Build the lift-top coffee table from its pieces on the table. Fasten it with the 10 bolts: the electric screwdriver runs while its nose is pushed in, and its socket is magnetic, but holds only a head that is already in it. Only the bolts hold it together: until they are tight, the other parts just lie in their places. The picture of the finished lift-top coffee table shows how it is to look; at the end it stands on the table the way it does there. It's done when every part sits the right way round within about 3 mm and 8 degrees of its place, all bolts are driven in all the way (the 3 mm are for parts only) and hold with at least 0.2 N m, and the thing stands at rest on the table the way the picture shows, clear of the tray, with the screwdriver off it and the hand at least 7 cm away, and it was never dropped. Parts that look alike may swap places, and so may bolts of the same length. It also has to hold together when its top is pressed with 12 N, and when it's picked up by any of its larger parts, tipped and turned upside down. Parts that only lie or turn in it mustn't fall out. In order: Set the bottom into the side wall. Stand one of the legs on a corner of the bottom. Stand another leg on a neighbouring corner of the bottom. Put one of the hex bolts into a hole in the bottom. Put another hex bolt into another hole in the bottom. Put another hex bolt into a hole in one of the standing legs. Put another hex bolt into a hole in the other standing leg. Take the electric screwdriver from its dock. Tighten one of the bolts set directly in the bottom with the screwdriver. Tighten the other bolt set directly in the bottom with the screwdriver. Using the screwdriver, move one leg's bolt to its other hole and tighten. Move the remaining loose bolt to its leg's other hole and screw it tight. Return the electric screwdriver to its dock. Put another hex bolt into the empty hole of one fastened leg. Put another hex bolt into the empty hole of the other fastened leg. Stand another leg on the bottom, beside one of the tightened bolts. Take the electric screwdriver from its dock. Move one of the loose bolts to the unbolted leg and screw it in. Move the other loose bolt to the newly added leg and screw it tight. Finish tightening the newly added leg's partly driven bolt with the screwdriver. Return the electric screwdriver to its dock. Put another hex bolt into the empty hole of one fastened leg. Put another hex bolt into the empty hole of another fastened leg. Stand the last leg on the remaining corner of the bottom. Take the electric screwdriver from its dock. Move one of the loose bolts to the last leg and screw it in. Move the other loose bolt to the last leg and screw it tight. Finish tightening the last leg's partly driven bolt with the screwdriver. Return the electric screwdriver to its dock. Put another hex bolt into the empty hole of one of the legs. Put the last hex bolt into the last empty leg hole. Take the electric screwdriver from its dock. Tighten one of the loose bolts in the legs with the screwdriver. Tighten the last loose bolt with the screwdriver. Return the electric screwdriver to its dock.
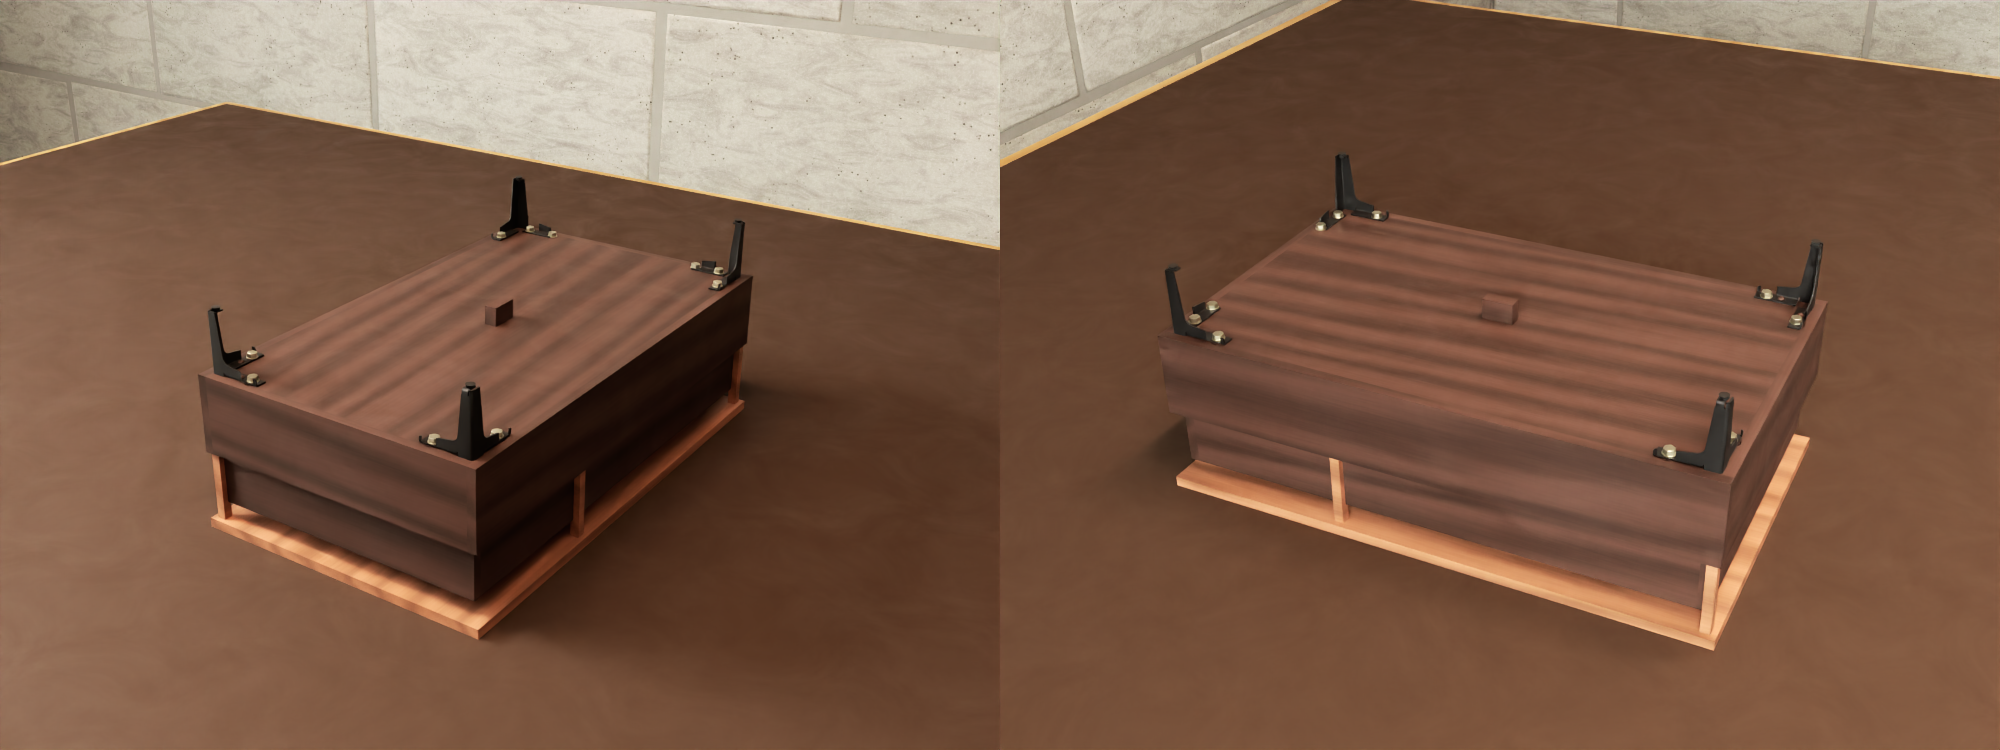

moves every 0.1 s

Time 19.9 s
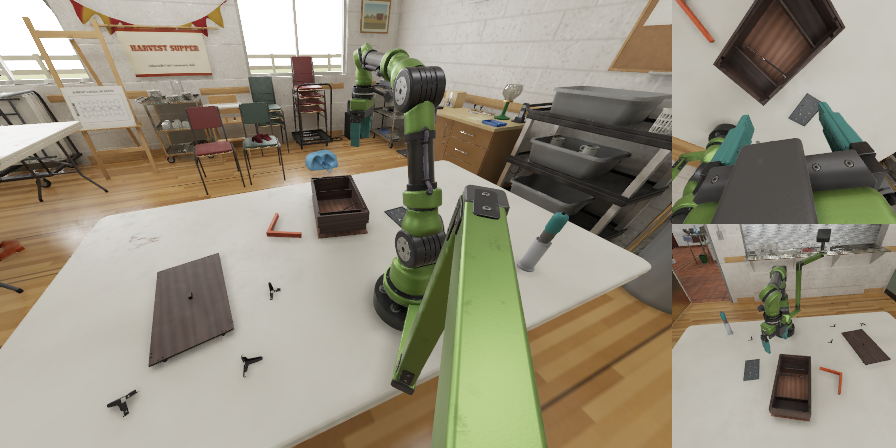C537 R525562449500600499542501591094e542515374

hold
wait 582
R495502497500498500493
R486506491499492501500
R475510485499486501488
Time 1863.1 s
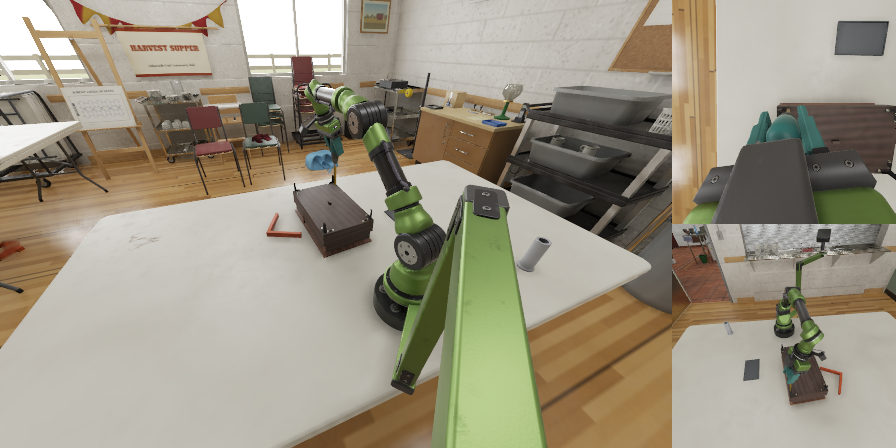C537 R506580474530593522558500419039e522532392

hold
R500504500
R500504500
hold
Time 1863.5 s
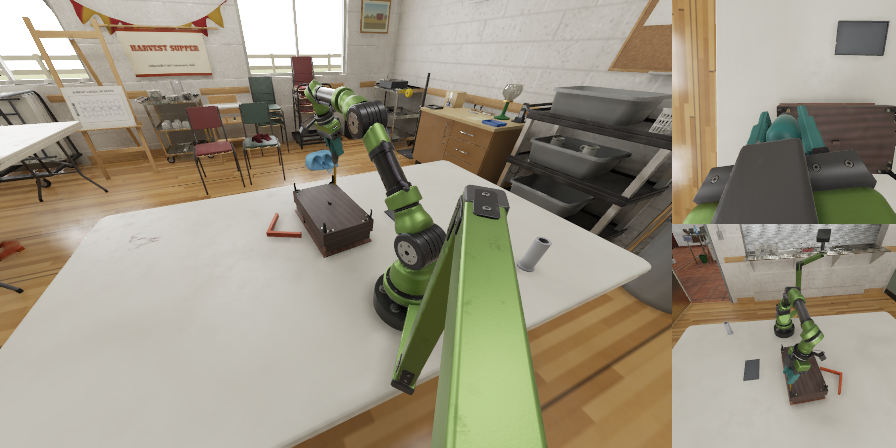C537 R506581474530593522558500419039e522532392

R500504500
hold
R500504500
hold
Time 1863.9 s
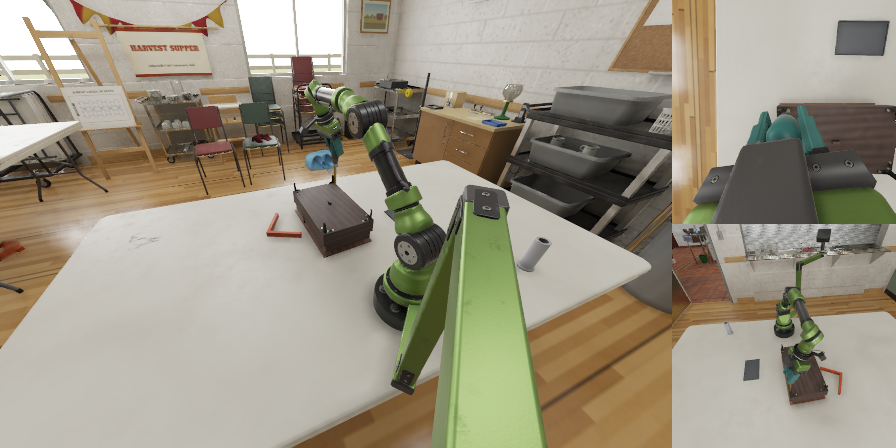C537 R506581474530593522558500419039e522532391

R500505500
hold
R500504500
hold
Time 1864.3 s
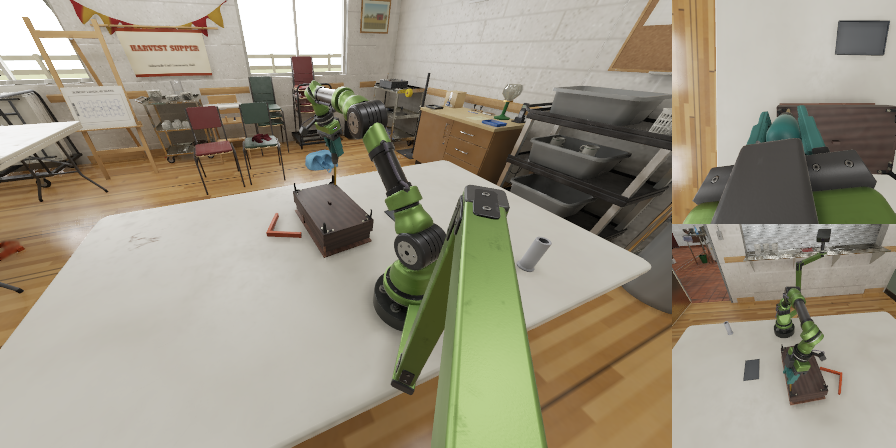C537 R506581474530593522558500419039e522532391

hold
hold
hold
R500504500
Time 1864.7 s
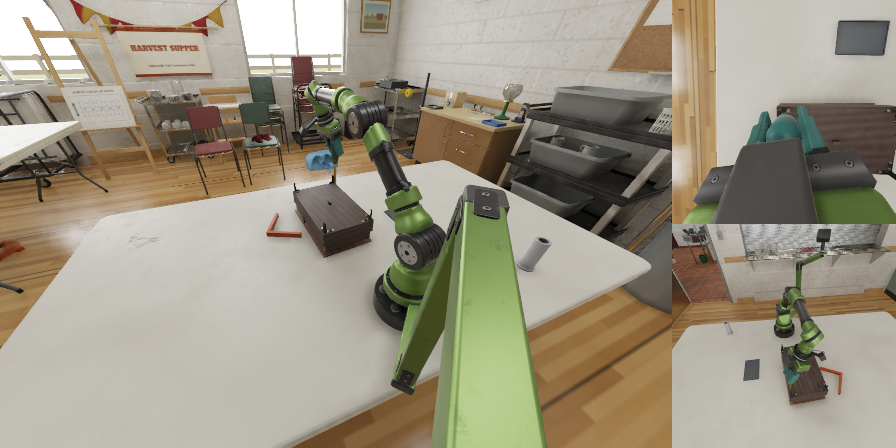C537 R506581474530593522558500419039e522532391

hold
hold
R500504500
hold
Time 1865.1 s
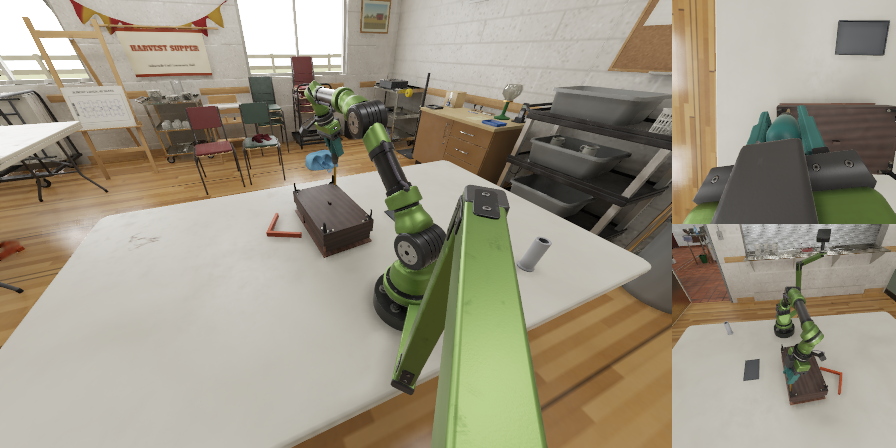C537 R506581474530593522558500419039e522532391

hold
R500504500
R500505500
hold
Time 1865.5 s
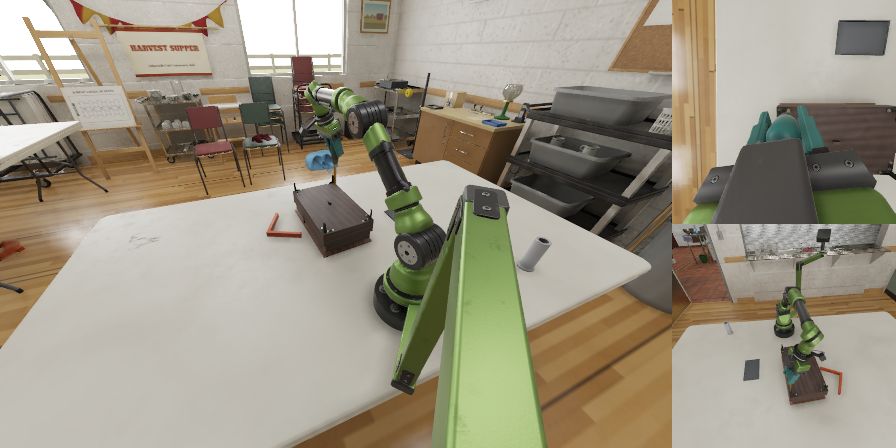C537 R506581474530593522558500419039e522532391

R500504500
hold
hold
hold
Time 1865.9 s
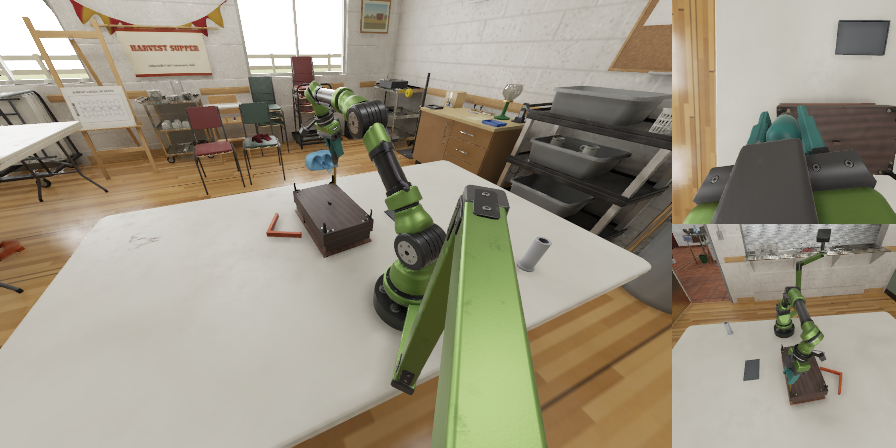C537 R506581474530593522558500419039e522532391

hold
R500505500
hold
hold
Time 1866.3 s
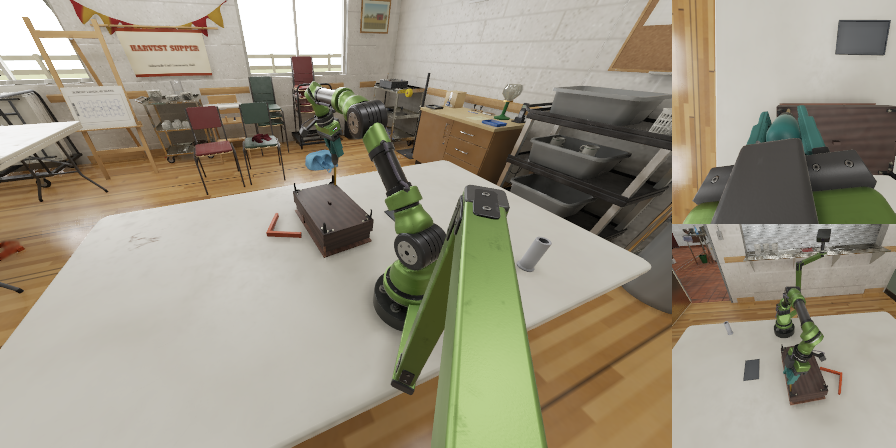C537 R506582474530593522558500419039e522532391

hold
hold
hold
R500505500
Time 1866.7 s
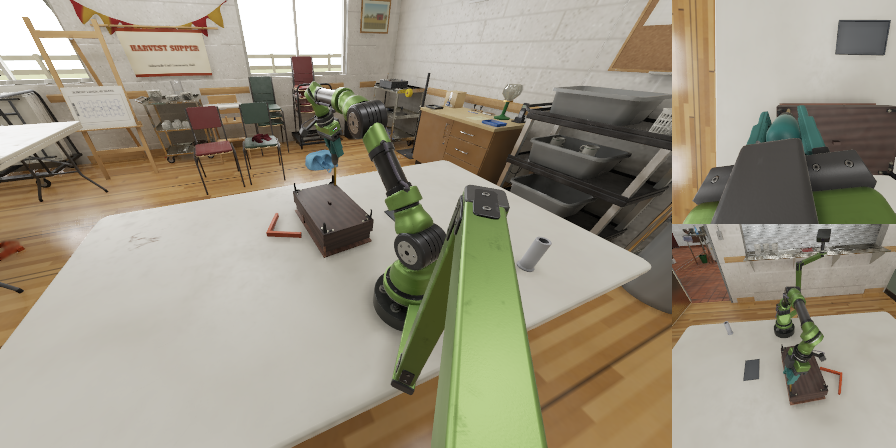C537 R506582474530593522558500419039e522532391

hold
hold
hold
hold
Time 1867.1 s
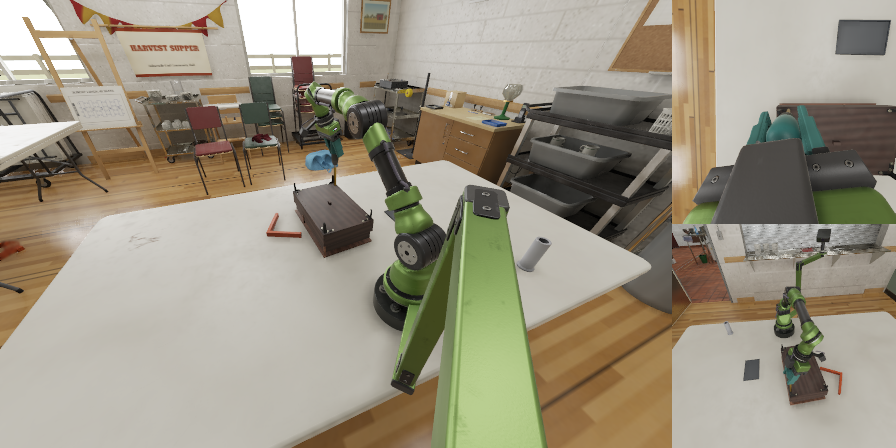C537 R506582474530593522558500419039e522532391

hold
hold
hold
hold
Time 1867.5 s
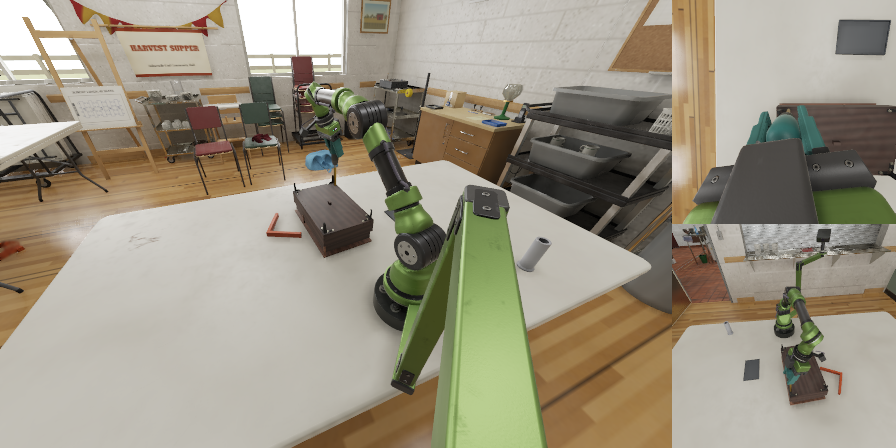C537 R506582474530593522558500419039e522532391

R500505500
hold
hold
R500504500
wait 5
R500505500
hold
R500504500
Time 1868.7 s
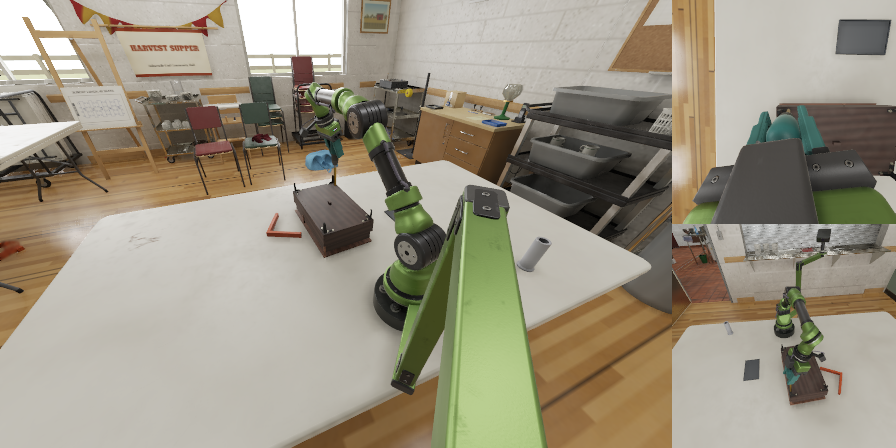C537 R506582474530593522558500419039e522532391

hold
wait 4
Re470509488
hold
hold
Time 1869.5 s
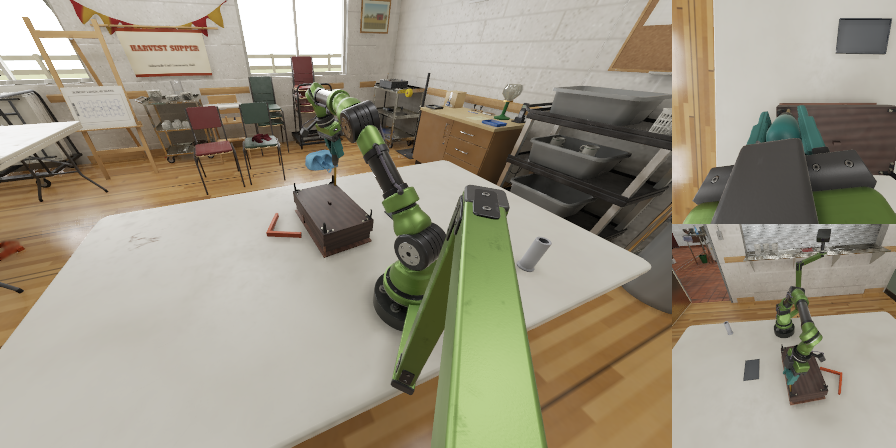C537 R506582474530593521558500419039e516533389

hold
R500503500
R500501500
R500500500500498500500
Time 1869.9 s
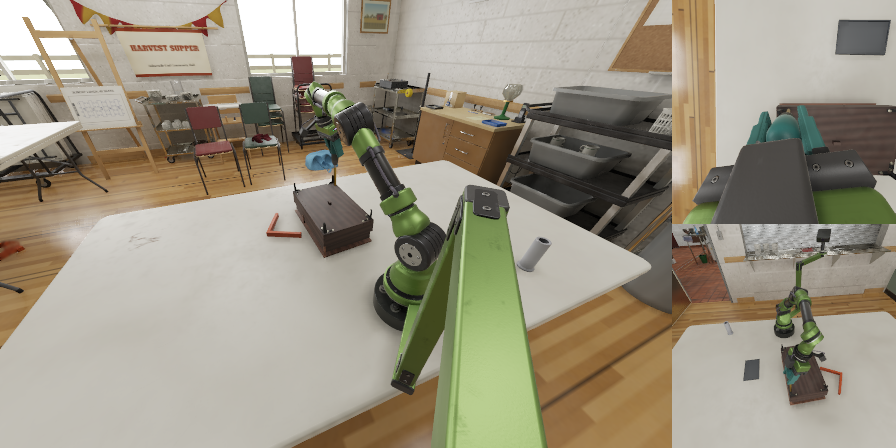C537 R506582474530593522558500419039e514534388

R500500500500495500500
R500500500500495500500
R500500500499499500500
R500499500
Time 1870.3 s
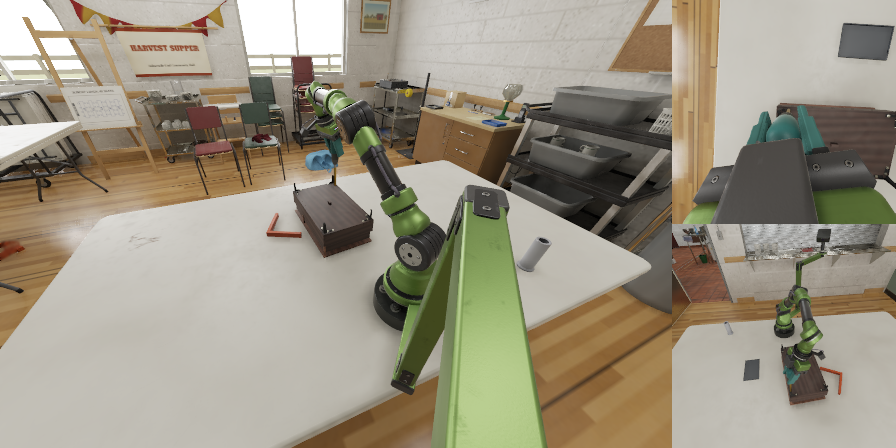C537 R506581474529593523562500422039e515533388

R501498500
R501497499
R500496499
R500495499500500499500
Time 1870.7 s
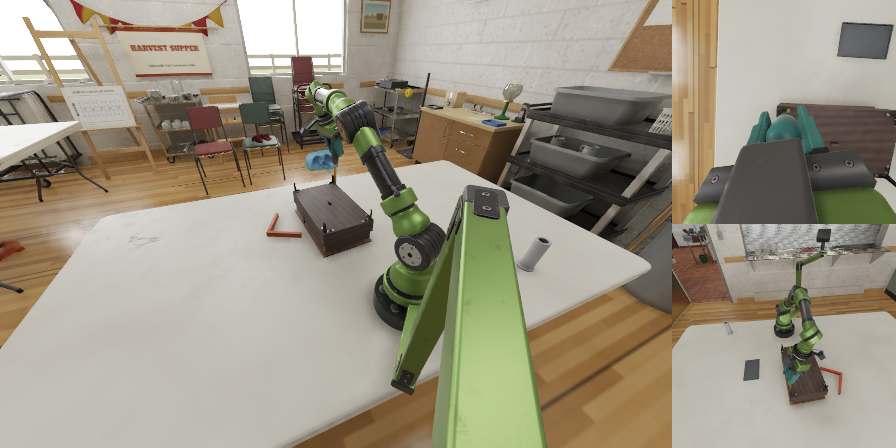C537 R506581474529593523562500421039e515533388

R500496500
R500497500
hold
hold
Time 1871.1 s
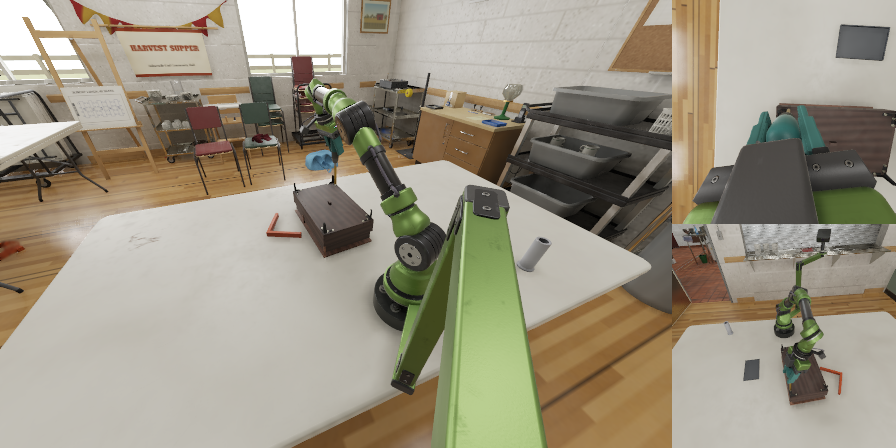C537 R506580474530593523562500421039e515533388

R500500500
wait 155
R500496500
R500487500
R497481498500499500500
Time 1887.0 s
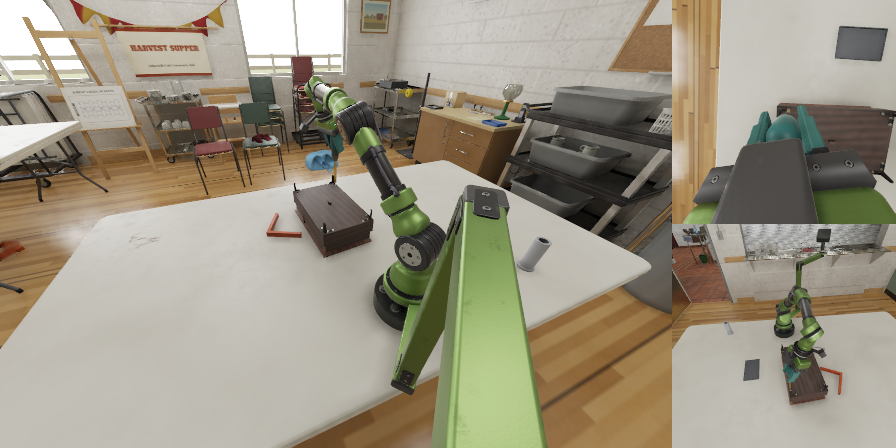C537 R506578474530593523562500421039e515533388

R488482494500496500500
R477487488500492500500
R466494482500487500500
R460500478500485500500
